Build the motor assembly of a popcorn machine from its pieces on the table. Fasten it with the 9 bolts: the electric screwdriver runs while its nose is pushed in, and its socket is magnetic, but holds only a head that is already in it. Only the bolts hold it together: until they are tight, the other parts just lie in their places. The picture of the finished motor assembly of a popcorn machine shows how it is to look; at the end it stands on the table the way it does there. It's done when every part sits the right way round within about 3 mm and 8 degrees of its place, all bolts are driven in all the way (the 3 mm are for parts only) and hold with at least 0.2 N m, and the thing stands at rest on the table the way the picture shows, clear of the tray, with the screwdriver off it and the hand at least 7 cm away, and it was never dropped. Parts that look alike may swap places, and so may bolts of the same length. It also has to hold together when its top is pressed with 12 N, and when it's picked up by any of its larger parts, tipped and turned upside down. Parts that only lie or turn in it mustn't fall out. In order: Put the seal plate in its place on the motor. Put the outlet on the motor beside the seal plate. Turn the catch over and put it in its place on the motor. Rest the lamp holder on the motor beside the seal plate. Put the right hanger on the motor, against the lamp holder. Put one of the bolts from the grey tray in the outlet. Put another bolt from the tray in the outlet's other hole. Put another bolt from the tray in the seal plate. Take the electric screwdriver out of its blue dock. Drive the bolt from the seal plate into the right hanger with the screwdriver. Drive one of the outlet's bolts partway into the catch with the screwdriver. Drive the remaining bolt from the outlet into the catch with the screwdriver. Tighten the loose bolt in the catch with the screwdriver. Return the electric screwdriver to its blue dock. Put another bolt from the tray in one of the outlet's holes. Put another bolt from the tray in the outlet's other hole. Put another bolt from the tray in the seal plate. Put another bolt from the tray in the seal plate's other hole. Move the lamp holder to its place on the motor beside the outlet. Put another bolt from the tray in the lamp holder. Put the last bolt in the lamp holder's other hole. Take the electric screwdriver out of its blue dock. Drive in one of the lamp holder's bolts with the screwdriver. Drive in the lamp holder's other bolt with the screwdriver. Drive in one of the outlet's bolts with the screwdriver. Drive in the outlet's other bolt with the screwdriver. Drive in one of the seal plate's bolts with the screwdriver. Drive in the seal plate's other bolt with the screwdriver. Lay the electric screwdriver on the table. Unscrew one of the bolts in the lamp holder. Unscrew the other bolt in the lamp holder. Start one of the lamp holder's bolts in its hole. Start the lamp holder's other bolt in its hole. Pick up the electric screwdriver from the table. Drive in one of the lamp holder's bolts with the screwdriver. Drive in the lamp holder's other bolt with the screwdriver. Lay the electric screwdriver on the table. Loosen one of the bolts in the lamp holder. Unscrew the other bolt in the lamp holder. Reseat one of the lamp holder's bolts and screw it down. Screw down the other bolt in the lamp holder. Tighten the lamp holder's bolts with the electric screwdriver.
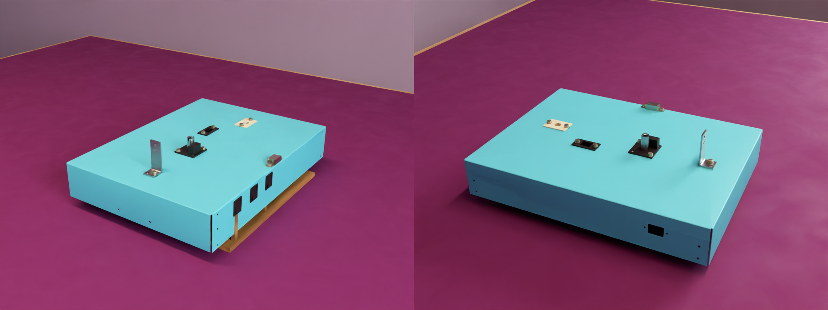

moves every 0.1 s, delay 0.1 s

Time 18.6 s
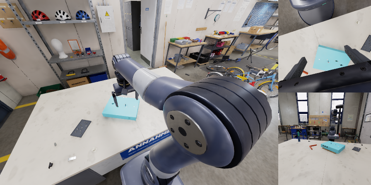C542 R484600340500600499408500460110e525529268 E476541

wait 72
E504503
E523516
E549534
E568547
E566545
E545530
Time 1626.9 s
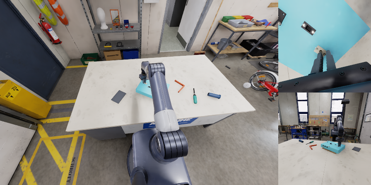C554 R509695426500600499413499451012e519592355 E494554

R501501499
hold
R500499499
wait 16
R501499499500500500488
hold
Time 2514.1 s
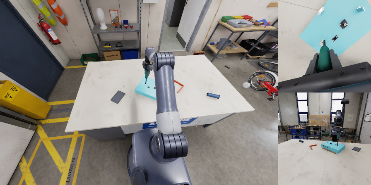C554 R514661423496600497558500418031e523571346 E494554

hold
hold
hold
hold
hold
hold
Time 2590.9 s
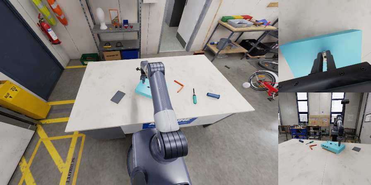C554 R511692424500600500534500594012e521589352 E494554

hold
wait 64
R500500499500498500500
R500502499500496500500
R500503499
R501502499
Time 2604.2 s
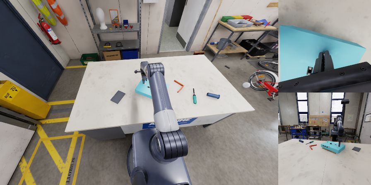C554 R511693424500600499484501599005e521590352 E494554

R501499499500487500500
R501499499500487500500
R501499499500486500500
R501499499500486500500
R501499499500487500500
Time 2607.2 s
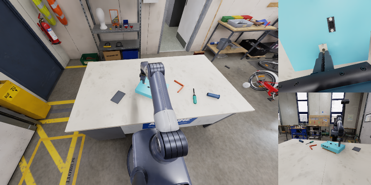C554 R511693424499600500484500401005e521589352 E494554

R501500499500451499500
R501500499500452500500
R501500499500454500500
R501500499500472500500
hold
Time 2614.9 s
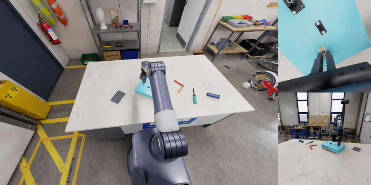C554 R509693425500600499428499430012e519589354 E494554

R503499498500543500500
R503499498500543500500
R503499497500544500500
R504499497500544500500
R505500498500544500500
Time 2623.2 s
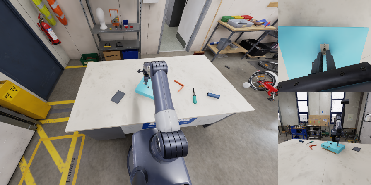C554 R513695423500600499514501599012e521588354 E494554

hold
hold
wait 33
R500500499500500500488
hold
hold
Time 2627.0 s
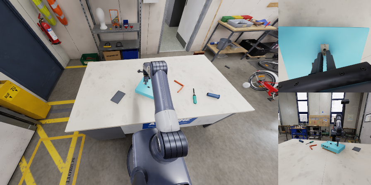C554 R513695423500600499514501599008e521588354 E494554

hold
hold
hold
hold
hold
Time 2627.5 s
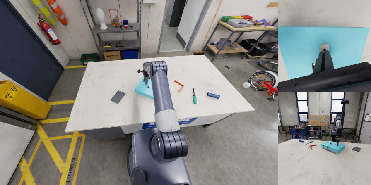C554 R513695423500600499514501599005e521588354 E494554

hold
hold
hold
hold
R500500499500497500500
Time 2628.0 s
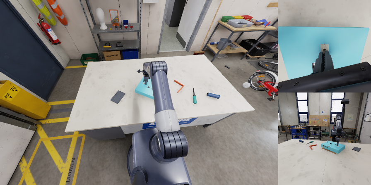C554 R513695423500600499514501599005e521588354 E494554

R500500499500492500500
R500500499500488500500
R500500499500486501500
R501499499500486501500
R501499499500486500500
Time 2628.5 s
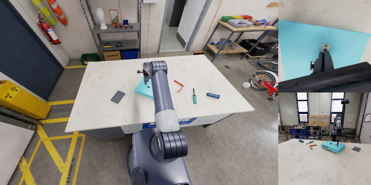C554 R513695423500600499496501600005e521588354 E494554

R501499499500486500500
R501499499500487501500
R501499499500487501500
R501499499500486500500
R501499499500486500500
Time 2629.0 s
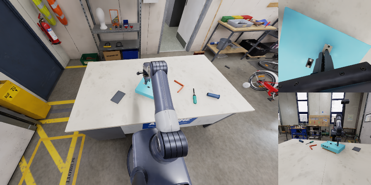C554 R513695423500600499470501595005e521588354 E494554

R501499499500487500500
R500499499500487500500
R500500500500486500500
R501500500500486500500
R501500499500487501500
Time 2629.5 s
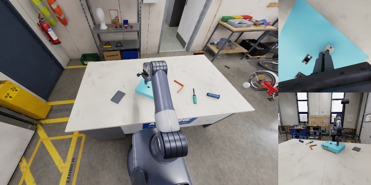C554 R513695423500600499446501584005e521588354 E494554

R501500499500490501500
R501500499500495500500
hold
hold
hold
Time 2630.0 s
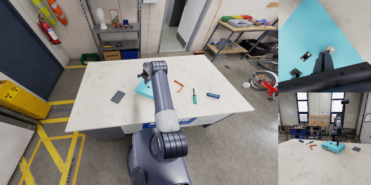C554 R513695423500600500436500577005e521588354 E494554

hold
hold
hold
hold
R501500499500499500500
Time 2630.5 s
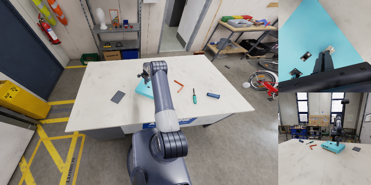C554 R513695423500600500436500577005e521588354 E494554

R501499499500485500500
R501499499499465500500
R501499499499454500500
R501499499500452500500
R501499499500451500500
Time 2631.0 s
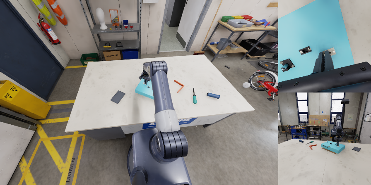C554 R513695423500600499409500542005e521588354 E494554

R501499500500452500500
R501499500500451500500
R501499500500451500500
R501499500500452500500
R501499500500451500500
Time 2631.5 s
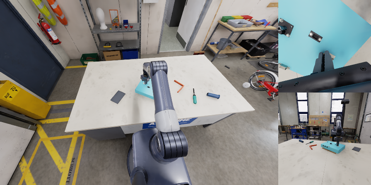C554 R513695423500600499417499445005e521588354 E494554

R501499500500451500500
R501499499500451500500
R501500499500452500500
R501500499500451500500
R501500499501451500500
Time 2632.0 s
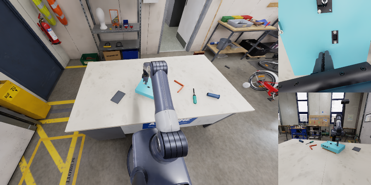C554 R514695423500600499486499401005e521588354 E494554

R501499499501451500500
R501499499500452499500
R501500499500452499500
R501500499500466500500
R501500499500486500500
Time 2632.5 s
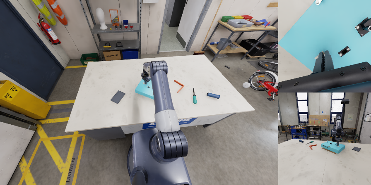C554 R517693421500600500575500434005e525586351 E494554

hold
hold
hold
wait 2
R501500499500500500514
R501500499500500500508
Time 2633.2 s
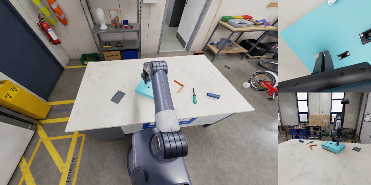C554 R513695423500600500579500438005e521588354 E494554

hold
hold
hold
hold
hold
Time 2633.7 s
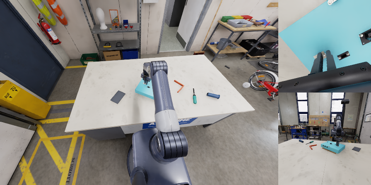C554 R514695423500600499579500438013e521588354 E494554

hold
hold
hold
hold
hold
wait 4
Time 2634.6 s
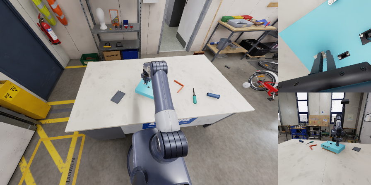C554 R513695423500600499579500438013e521588354 E494554

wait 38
R500500499500502499500
R500500498500503499500
R500502498
R500503498
R500504498499500500500
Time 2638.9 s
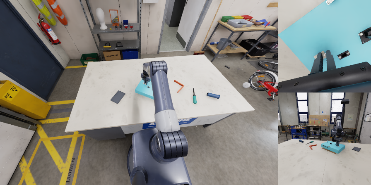C554 R513695423501600500577499436013e521588354 E494554

R500505498
R500507498
R500508498
R500509498
R500510498499500499500
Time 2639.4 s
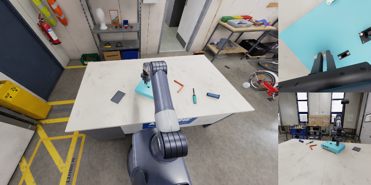C554 R513695423501600500577499436012e521588354 E494554

hold
R500510498498500499500
R500510498497500500500
R500510498497500501500
R500509498498500502500
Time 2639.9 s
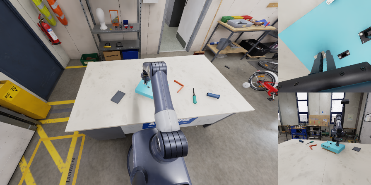C554 R513695424500600497577498436012e521590355 E494554

R500509498499500502500
R500509498501500501500
R500509498503500500500
R500509498503500498500
R500509498502500497500
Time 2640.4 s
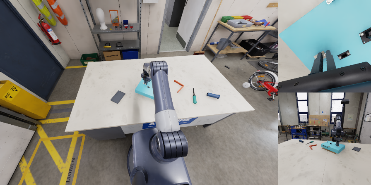C554 R513695424499600501577502436012e521588354 E494554

R500509498501500497500
R500509498499500497500
R500510498496500499500
R500510498496500500500
R500510498498500501500
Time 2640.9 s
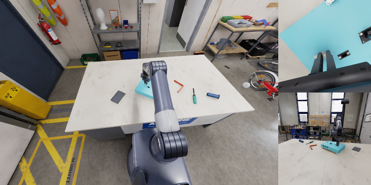C554 R513695424502600500577499436012e520588354 E494554

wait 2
R501509498
R500508498
R500506498
R500504498
R500502499
R500500499500500501500
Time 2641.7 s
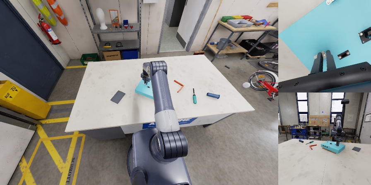C554 R513695423501600500577499436012e520588354 E494554

R500499499
hold
hold
hold
hold
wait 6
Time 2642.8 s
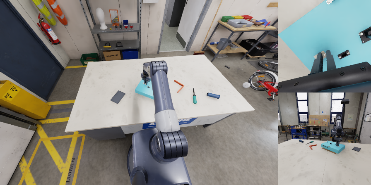C554 R513695423500600499577499436013e521588354 E494554

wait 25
R501499499500500500487
hold
hold
hold
hold
hold
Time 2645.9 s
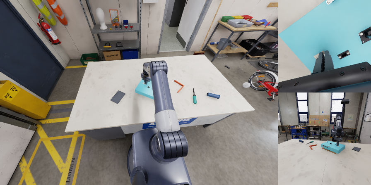C554 R513695423500600499577499436005e521588354 E494554

hold
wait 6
R500499499500506500500
R500500499500515500500
R500499499500519500500
R500499499500520500500
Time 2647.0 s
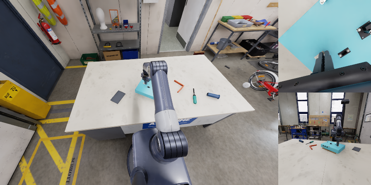C554 R513695423500600499567499426005e521588354 E494554

R500499499500520500500
R500499499500520500500
R500500499500520500500
R501500499500520501500
R501500499500520501500
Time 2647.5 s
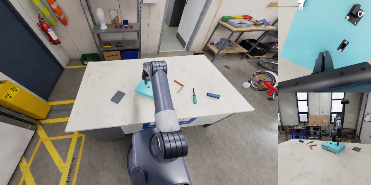C554 R513695423500600499534499406005e521588354 E494554

R500500499500520500500
R500500499500519499500
R500500499500519500500
R500499499500520500500
R500499499500520500500
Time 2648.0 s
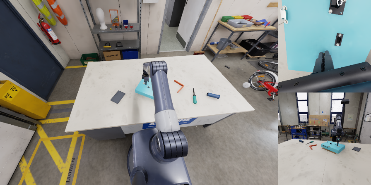C554 R513695423500600499496499400005e521588354 E494554

R500500499500520500500
R500500499500520501500
R500500499500520501500
R500500499500520500500
R500500499500520500500
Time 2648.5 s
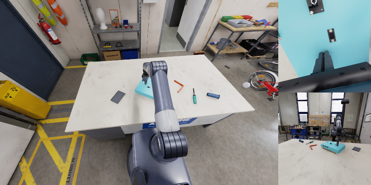C554 R513695423500600499454499411005e521588354 E494554

R500500499500519500500
R500500499500520500500
R500500499500520500500
R500500499500520500500
R500500499500520500500
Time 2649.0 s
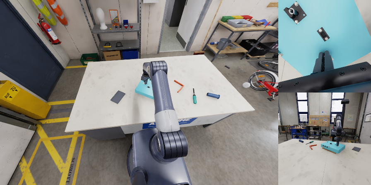C554 R513695423500600499424499435005e521588354 E494554

R500500499500520500500
R500500499500520500500
R500500499500520500500
R499500499499520500500
R499499499499520500500
